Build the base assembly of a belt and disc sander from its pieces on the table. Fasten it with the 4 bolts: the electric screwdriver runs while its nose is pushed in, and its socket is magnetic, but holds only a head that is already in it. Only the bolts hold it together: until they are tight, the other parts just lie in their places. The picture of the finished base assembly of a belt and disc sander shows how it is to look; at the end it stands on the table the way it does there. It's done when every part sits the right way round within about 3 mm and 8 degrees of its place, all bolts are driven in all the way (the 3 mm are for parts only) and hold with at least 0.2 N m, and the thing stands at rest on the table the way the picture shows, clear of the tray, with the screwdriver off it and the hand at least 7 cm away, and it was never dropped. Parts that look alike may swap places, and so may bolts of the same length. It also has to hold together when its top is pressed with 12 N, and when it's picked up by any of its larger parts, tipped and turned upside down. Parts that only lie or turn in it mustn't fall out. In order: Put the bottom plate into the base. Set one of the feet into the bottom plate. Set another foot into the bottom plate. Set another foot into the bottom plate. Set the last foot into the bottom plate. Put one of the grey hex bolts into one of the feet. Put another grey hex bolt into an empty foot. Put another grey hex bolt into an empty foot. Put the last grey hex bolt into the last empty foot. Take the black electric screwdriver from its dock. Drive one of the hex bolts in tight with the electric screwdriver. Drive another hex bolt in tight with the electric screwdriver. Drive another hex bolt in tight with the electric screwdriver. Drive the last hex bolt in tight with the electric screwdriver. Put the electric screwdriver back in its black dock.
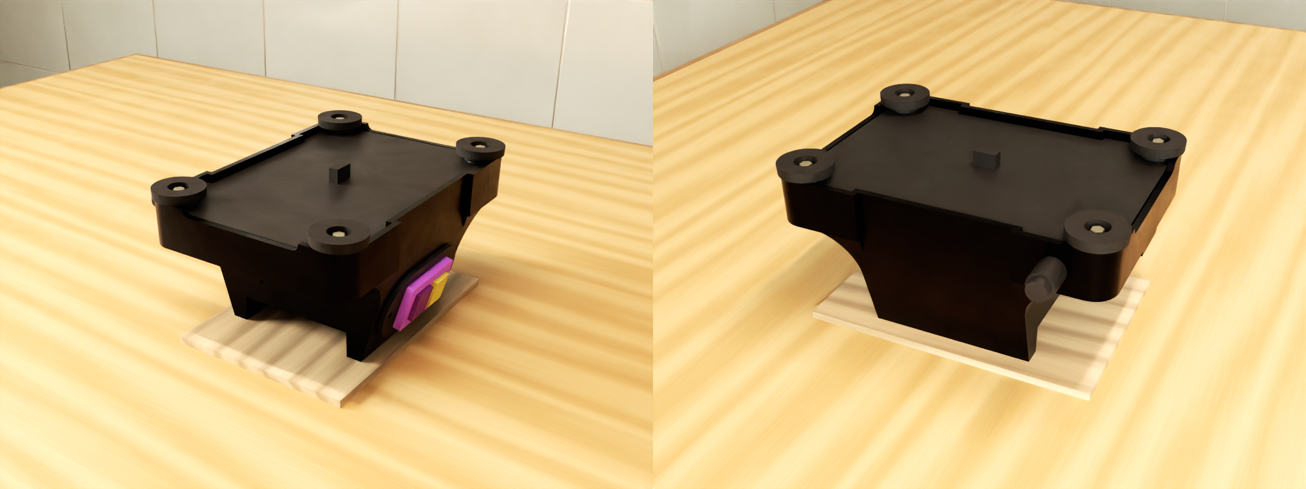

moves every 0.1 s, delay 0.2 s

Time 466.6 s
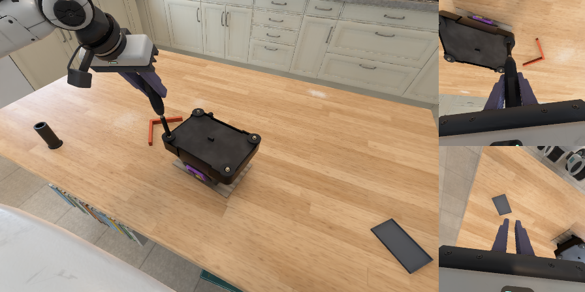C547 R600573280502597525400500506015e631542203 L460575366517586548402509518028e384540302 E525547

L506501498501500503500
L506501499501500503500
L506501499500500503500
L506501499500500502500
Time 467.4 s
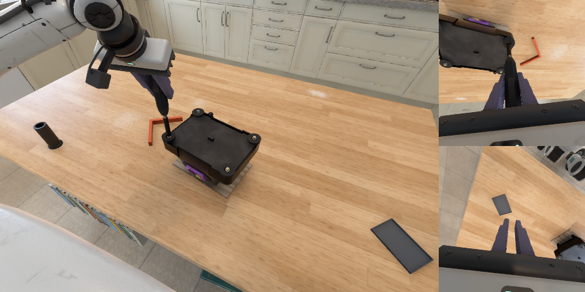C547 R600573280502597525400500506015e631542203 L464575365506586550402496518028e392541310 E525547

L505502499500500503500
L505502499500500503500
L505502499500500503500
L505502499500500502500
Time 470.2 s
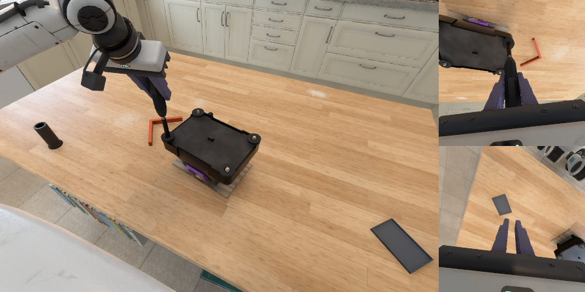C547 R600573280502597525400500506015e631542203 L461577366509587549402500519028e389541307 E525547

L499505500
L499505499
hold
L500505499
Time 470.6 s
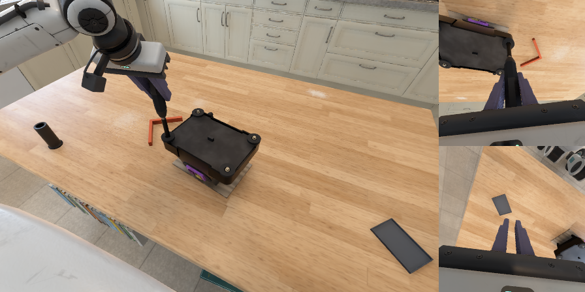C547 R600573280502597525400500506015e630542203 L461577366510586549402500519028e388541306 E525547

L501505500
hold
L501505501
hold
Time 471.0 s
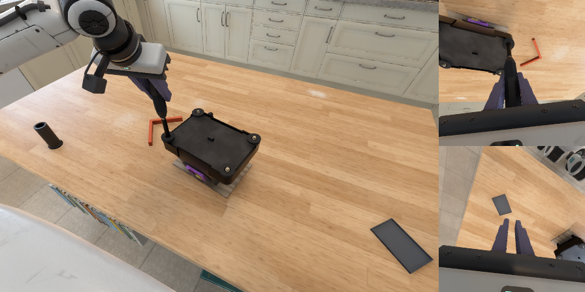C547 R600573280502597525400500506015e630542203 L461577366509586550402500518028e388542306 E525547

L500505502
L499505502
L498505501
hold
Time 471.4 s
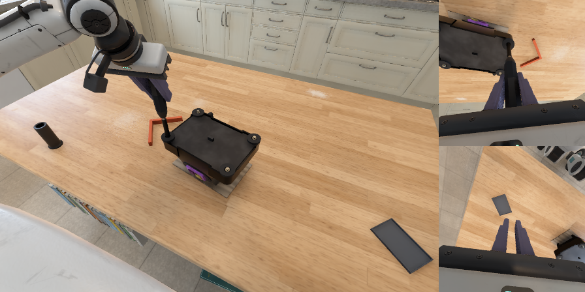C547 R600573280502597525400500506015e631542203 L461577366509587549402500519028e389542307 E525547

L498504499
L499505499
L499505499
L500505499
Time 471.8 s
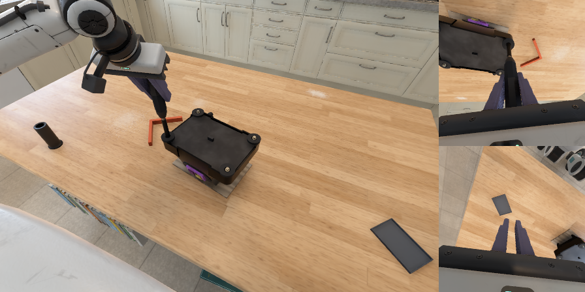C547 R600573280502597525400500506015e630542203 L461577366510586549402501519028e388542306 E525547

L501505499
L502505500
L502505501
L501505502
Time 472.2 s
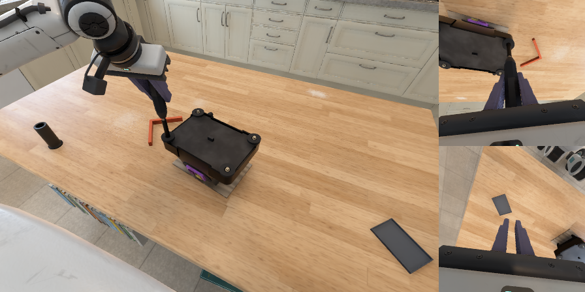C547 R600573280502597525400500506015e631542203 L461578366509586550402500518028e388542306 E525547

L500505502
L499505502
L499505501
L499505500
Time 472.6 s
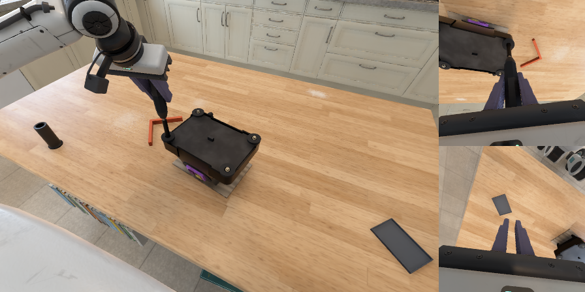C547 R600573280502597525400500506015e631542203 L461578366509587549402500519028e389542307 E525547

hold
L499505500
L500505500
hold
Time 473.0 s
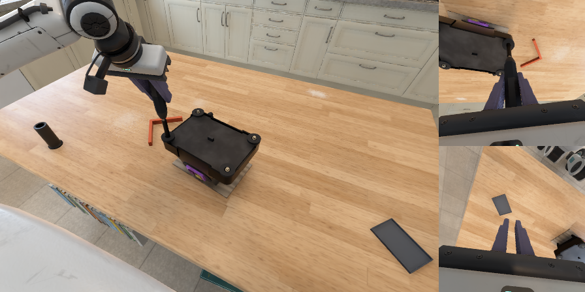C547 R600573280502597525400500506015e630542203 L461578366509587549402500519028e388542306 E525547

hold
hold
L500505500
hold
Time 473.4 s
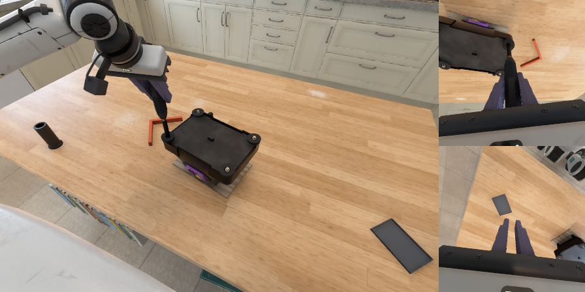C547 R600573280502597525400500506015e630542203 L461578366509587549402500519028e388542306 E525547

hold
hold
L500505501
hold
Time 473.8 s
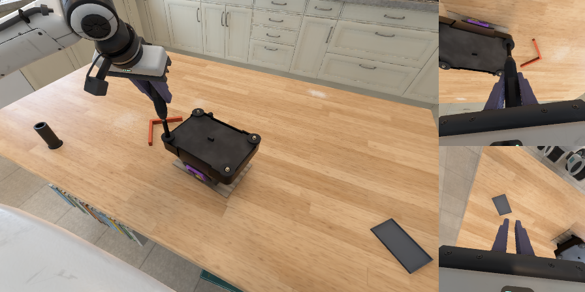C547 R600573280502597525400500506015e631542203 L461578366509586549402500519028e388542306 E525547

L500505500
hold
hold
hold
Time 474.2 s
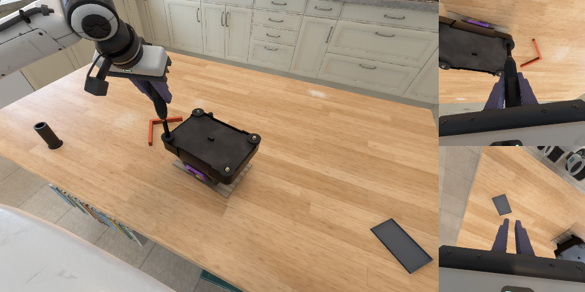C547 R600573280502597525400500506015e631542203 L461579366509586549402500518028e388542306 E525547

hold
hold
hold
hold
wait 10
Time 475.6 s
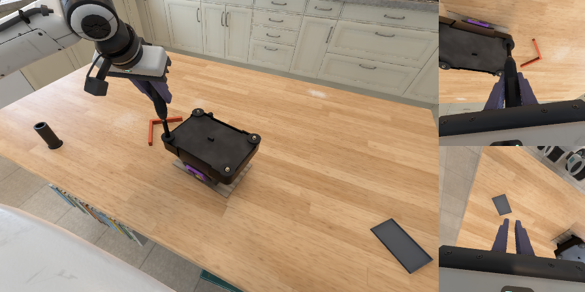C547 R600573280502597525400500506015e630542203 L461579366509586549402500519028e388542306 E525547

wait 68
L500501500
L500493500
L502483498
L507470495500501500500
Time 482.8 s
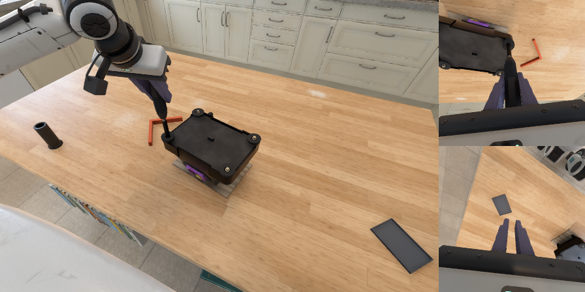C547 R600573280502597525400500506015e631542203 L461577366509587549402500519028e388542306 E525547

L518465487500503500500
L530472480500505500500e521492518
L538481474500507500500
L541488471500507500500
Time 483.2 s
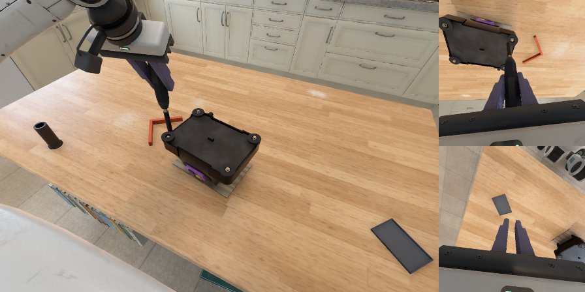C547 R600573280502597525400500506015e631542203 L469566361511587548403500523028e395540312 E525547

L542492470500507500500e528491518
Re500503501 L543494470500508499500e527484515
L542497470500508499500e526481513
Re500505503 L541502470500507500500e529485512
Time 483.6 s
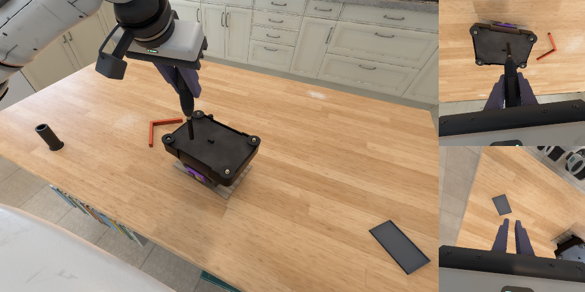C547 R600575280502597525400500507015e631543202 L487563348517587547406500533028e408537321 E525547

L537506474500506499500e527485509
L530514478500505500500
L521515485500504499500
L511517492
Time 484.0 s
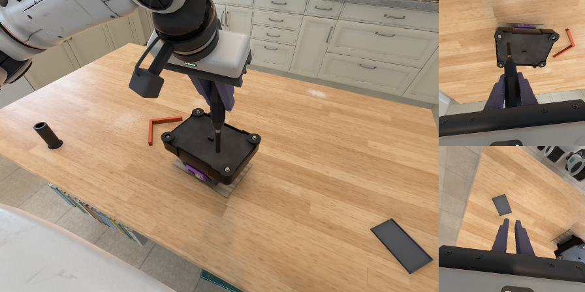C547 R600573280502597525400500506015e630542203 L503565337521586546409499541028e420530325 E525547

L504511497499501500500e500503500
Re500502500
L499499500500500500500e499499500
hold
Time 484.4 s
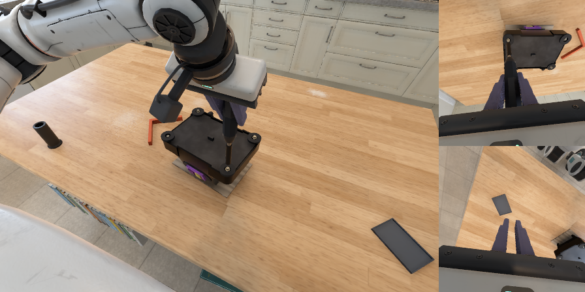C547 R600572279502597524400500506015e630542203 L506569335522587545410500543028e422530326 E525547

hold
hold
hold
hold
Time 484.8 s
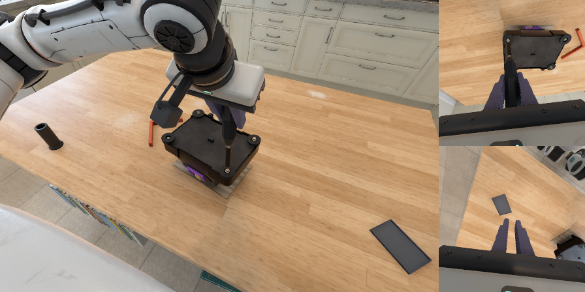C547 R600574280502597525400500506015e630543203 L506571335522587545410500543028e422532326 E525547

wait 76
L500500500
L498502500500500499500
L497503500500500498500
L496503500500500497500
L497503500
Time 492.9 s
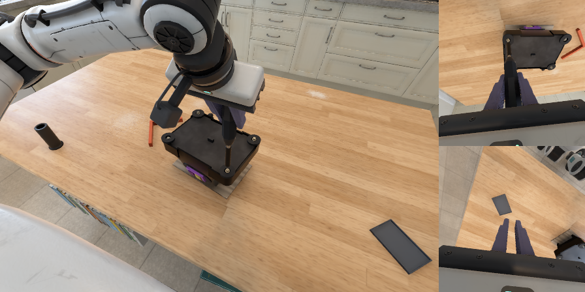C547 R600574280502597525400500506015e630543203 L505572335523586545410501543028e420533325 E525547

L497504500499500498500
L497504500
L497503500500500498500
L496502501500500497500
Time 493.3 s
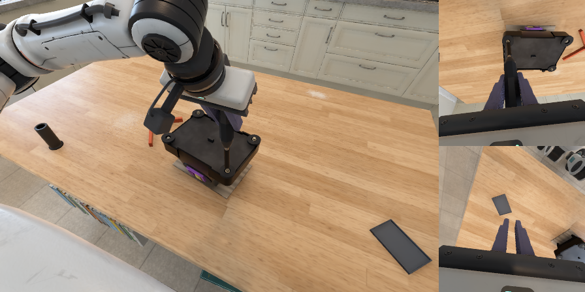C547 R600574280502597525400500506015e630543203 L504574335526586544410504543028e416535324 E525547

L496502501499500496500
L496502501499500496500
L496502500500500497500
L496502500500500497500
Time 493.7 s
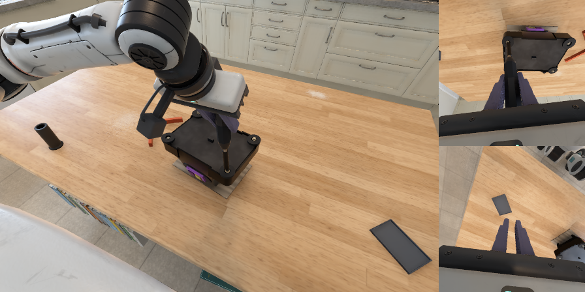C547 R600574280502597525400500506015e631543203 L503575336530585544410509543028e411537322 E525547

L496501500499500496500
L495501501499500496500
L495501500500500496500
L498501500500500498500
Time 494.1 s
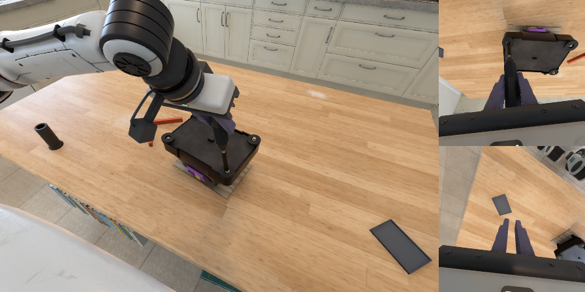C547 R600574280502597525400500506015e630543203 L501576336534583543411514543028e405539319 E525547

hold
L503501499
L504501499
L505501499
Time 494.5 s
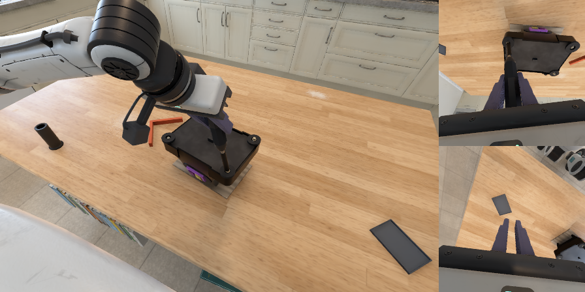C547 R600574280502597525400500506015e630543203 L500576336537582543411517543028e403539318 E525547

L505500499
L505500499500500501500
L505500499500500501500
L505500499500500501500
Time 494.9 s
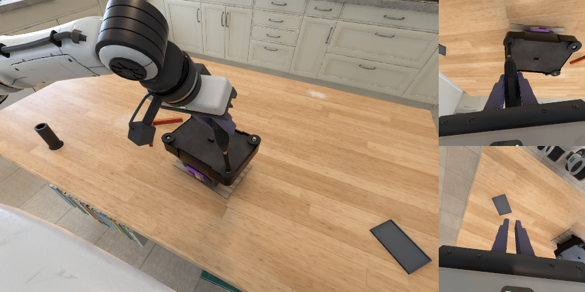C547 R600574280502597525400500506015e631543203 L502577336535583543411515543028e407539320 E525547

L506500500500500502500
L506500499500500503500
L506500499501500502500
L506500499501500502500
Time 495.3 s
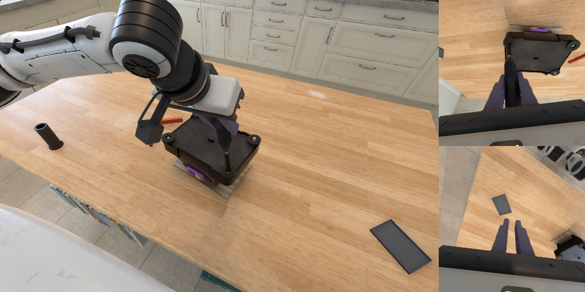C547 R600574280502597525400500506015e631543203 L504576336531585544410510543028e413538323 E525547

L506500499500500502500
L506500500500501503500
L506500499500501503500
L506501499501500502500
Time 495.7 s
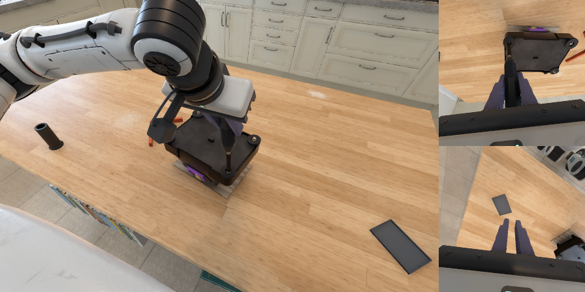C547 R600574280502597525400500506015e631543203 L506576335526586545410505543028e419537325 E525547

L506501499501500502500
L506500500500500503500
L506500500500500503500
L505500499501500502500
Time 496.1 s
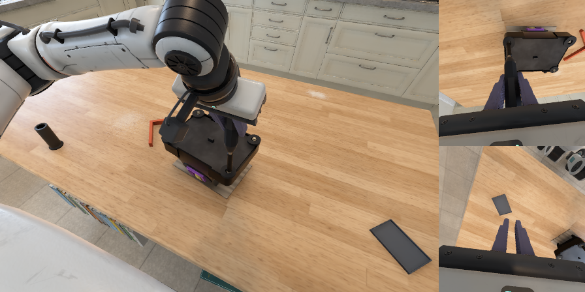C547 R600574280502597525400500506015e631543203 L508577335520587546410498543028e425535327 E525547

L505500499501500502500
L506500499500500503500e510492502
L506500499500500503500
L505501498501500503500e510491501
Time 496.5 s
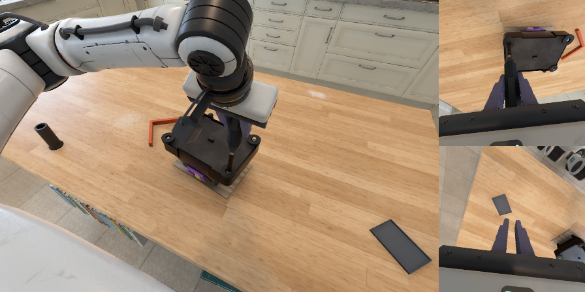C547 R600574280502597525400500506015e631543203 L510577335515587546410493543028e431533328 E525547

L505501498501500503500
L504500499500500502500e507492500
L503500500500500501500e502491499
Re500500500 L500500500
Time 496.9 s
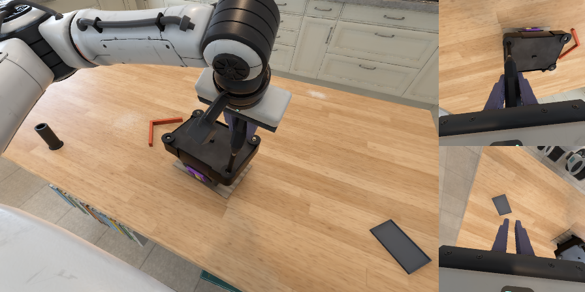C547 R600574280502597525400500506015e631543203 L512578334509588547411486543028e436530328 E525547

L498500500500500498500
L495500501500500497500e487497499
L494500501499500497500
L495499501499500497500
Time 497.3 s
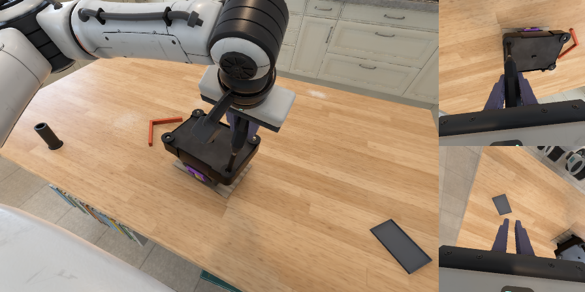C547 R600574280502597525400500506015e631543203 L511578335510588547411487543028e433527328 E525547

L495499501500500497500
L495499501500500497500
L495499501500500498500
L494500501500500498500
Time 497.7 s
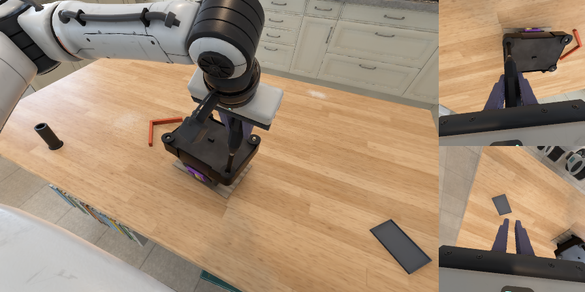C547 R600574280502597525400500506015e630543203 L509577335514588546410492543028e428528327 E525547

L494500501500500498500
L494500501500500498500
L495500501500500498500
L495500501500500498500
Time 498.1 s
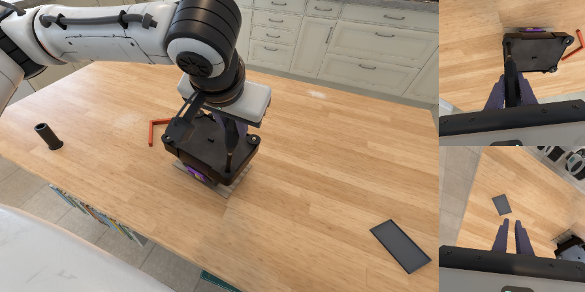C547 R600574280502597525400500506015e630542203 L507577335519587546410497544028e422529326 E525547

L496500501500500499500
hold
L500501500
hold
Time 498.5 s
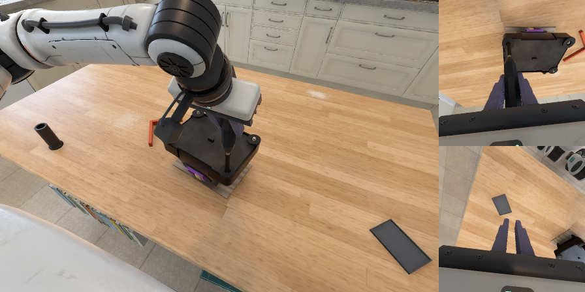C547 R600574280502597525400500506015e631543203 L506577335523586545410501544028e419530325 E525547

L501502500
L501504501500500500500
L500506501
L499505501
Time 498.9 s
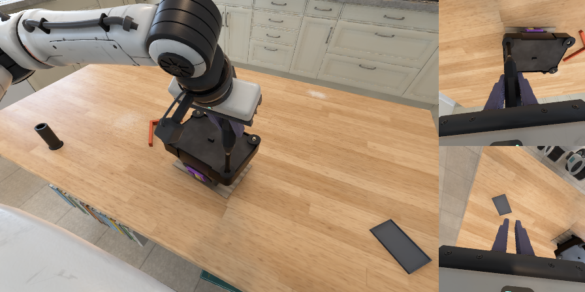C547 R600574280502597525400500506015e630543203 L506577335522586545410500544028e419530325 E525547

L499505501e499499500
Re500500500
L499505500e500500500
hold
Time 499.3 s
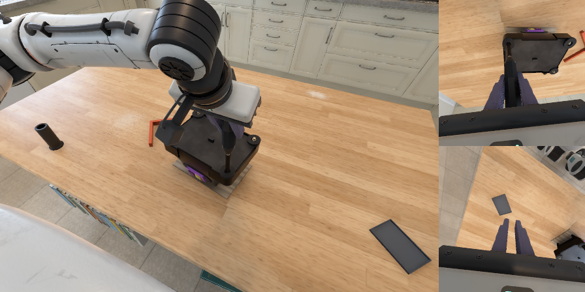C547 R600576280502597525400500507015e630543203 L506580335523586545410501544028e419532325 E525547

L500504500
L501505500
hold
L501505501
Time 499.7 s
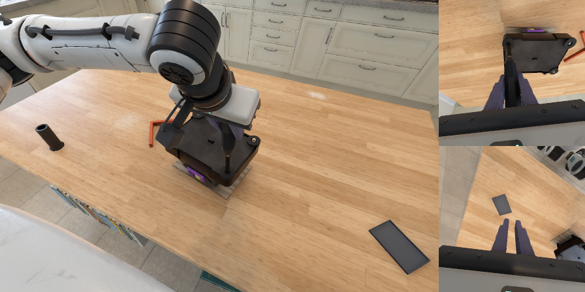C547 R600575280502597525400500506015e631543203 L506579335522586545410501543028e419531325 E525547

hold
L500505502
L499505502
hold
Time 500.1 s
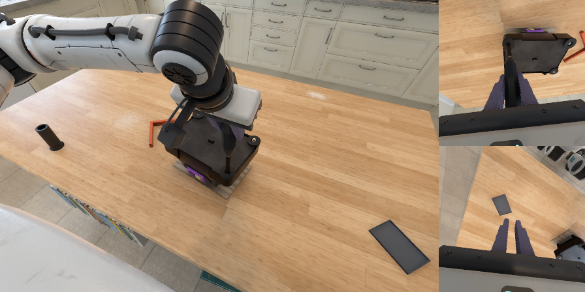C547 R600575280502597525400500506015e631543203 L506580335522587545410500544028e419531325 E525547

L498504501
L498504500
L499505499
L500505499
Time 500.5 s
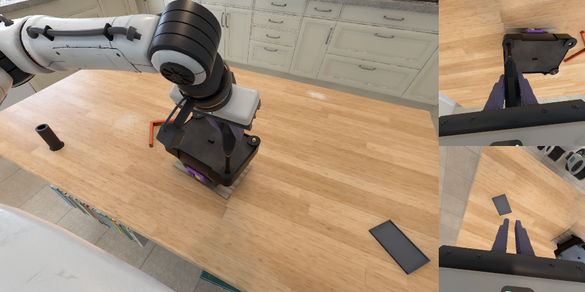C547 R600575280502597525400500506015e630543203 L506580336523586545410501544028e418532325 E525547

L501505499
L502505500
hold
L501505501
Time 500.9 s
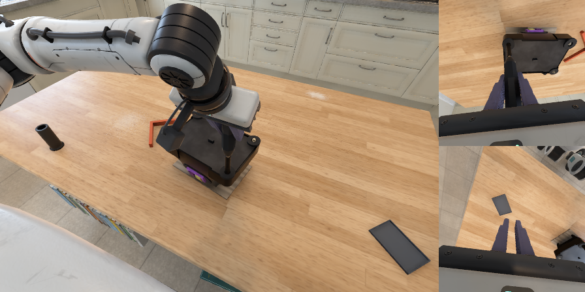C547 R600575280502597525400500506015e630543203 L506580335522586546410500543028e419532325 E525547

L501505502
L500505503
L499505502
hold
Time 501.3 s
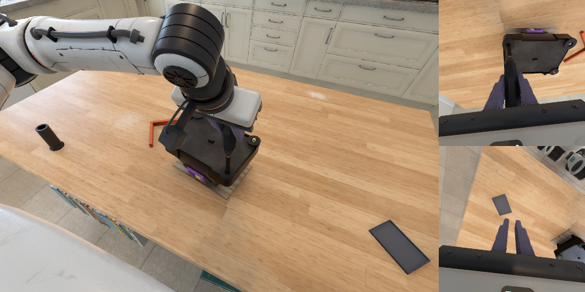C547 R600575280502597525400500506015e631543203 L506580336522587545410500544028e419532325 E525547

L499504500
L499504500
hold
L500505500
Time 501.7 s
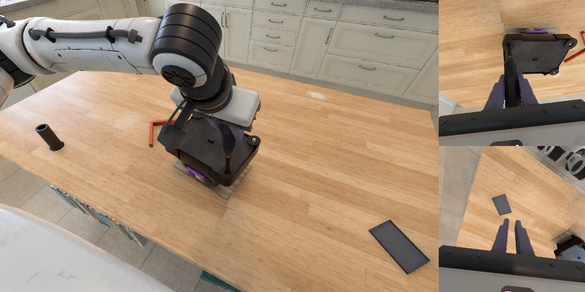C547 R600575280502597525400500506015e630543203 L506580335522586545410501544028e419532325 E525547

L500505501
L500505501
hold
hold
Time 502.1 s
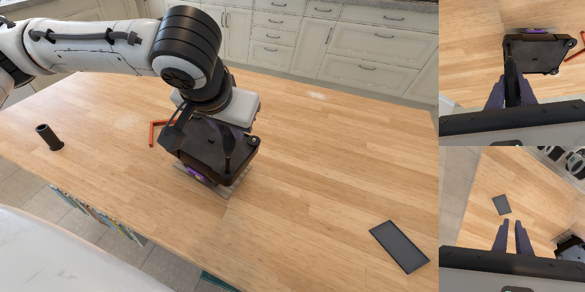C547 R600575280502597525400500506015e630543203 L506581335522586545410501544028e419532325 E525547

hold
L500505501
hold
hold
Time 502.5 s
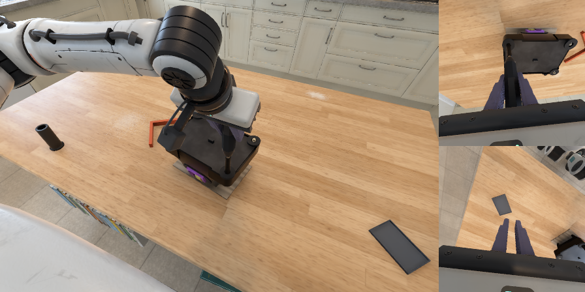C547 R600575280502597525400500506015e630543203 L506581335522586545410501544028e419532325 E525547

L499505500
L500505500
hold
hold
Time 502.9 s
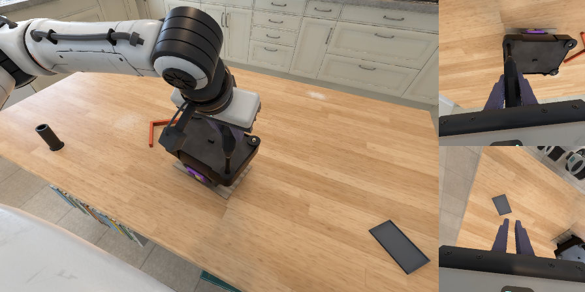C547 R600575280502597525400500506015e630543203 L506581335522586545410501543028e419532325 E525547

hold
hold
hold
hold
